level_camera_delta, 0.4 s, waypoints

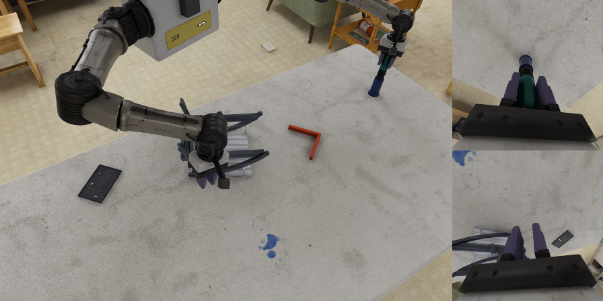R -74 805 564, -17 98 -12, -82 -21 -53, 20. L 634 892 1195, -10 99 -13, -83 -1 56, 30. Base. Camera 1064, -2 77 64, 100 2 0

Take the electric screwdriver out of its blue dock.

R500500500 L500465501500500500470 B500500500
